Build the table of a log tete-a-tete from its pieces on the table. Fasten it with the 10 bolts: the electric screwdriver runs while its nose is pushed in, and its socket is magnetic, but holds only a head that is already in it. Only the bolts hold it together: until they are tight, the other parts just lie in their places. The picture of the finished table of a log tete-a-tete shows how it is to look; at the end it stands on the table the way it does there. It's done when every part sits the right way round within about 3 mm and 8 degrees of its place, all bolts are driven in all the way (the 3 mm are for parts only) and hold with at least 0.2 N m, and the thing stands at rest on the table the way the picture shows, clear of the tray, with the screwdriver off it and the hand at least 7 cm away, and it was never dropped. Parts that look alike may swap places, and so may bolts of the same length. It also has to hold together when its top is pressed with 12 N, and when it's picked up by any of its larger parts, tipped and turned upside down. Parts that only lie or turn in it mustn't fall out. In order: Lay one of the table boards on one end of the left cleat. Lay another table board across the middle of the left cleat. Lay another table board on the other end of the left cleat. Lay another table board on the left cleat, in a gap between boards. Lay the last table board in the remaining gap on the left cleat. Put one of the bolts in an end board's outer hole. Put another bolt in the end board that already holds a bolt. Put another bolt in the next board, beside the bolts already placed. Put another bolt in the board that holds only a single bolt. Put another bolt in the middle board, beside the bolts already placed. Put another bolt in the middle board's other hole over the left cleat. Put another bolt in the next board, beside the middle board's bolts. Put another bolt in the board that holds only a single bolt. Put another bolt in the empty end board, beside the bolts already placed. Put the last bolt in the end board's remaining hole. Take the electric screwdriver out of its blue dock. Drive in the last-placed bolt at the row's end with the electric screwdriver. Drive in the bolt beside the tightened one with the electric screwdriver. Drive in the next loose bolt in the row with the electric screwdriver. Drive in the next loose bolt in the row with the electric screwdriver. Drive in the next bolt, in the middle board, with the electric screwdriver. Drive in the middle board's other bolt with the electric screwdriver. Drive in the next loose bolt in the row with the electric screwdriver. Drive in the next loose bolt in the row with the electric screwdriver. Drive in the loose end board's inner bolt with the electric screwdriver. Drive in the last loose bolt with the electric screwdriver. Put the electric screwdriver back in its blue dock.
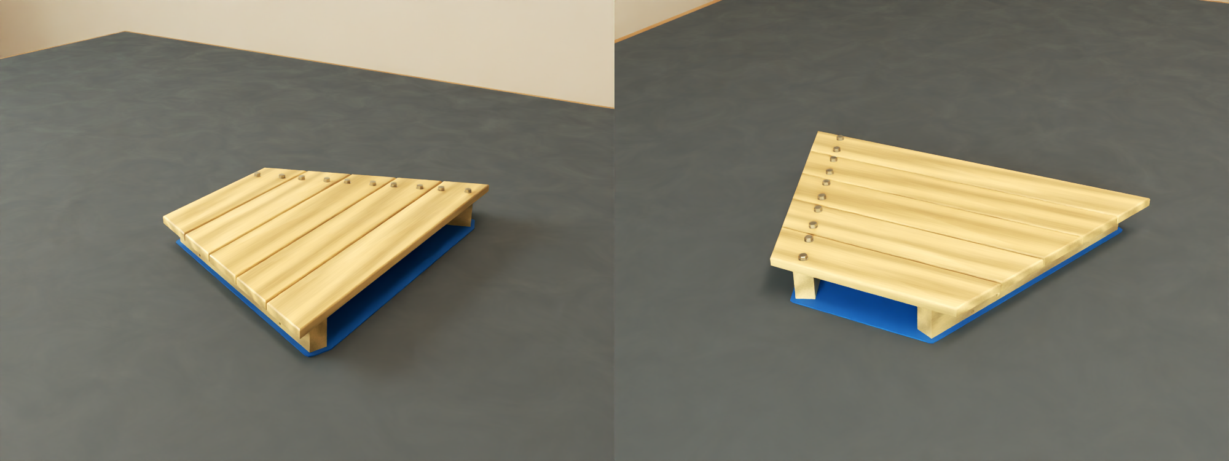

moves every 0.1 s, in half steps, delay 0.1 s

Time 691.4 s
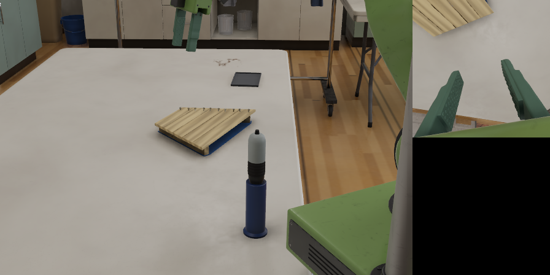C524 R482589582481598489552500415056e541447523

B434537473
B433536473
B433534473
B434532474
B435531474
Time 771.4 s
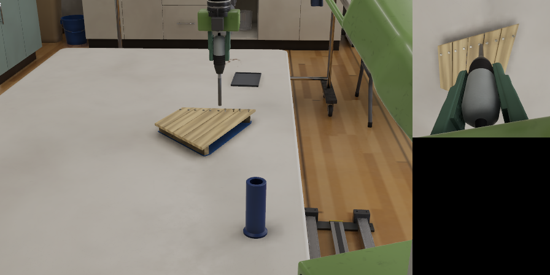C524 R505612639500600499599500486032e540501541

hold
hold
hold
hold
hold
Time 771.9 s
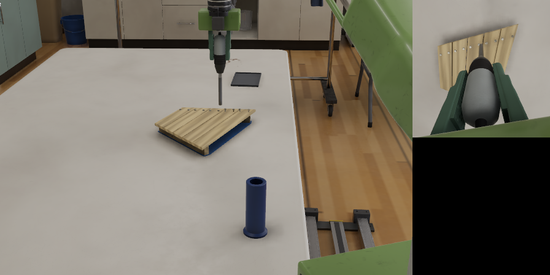C524 R504612639500600499599500486032e540501541

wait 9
R502498500
R508498499
R518500497
R518504497
R512508498
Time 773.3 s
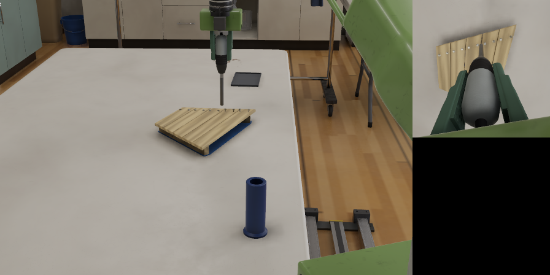C524 R506612639500600499599500486032e541500541

R506510499
R502510500
R500510498
R498512498
R500512500
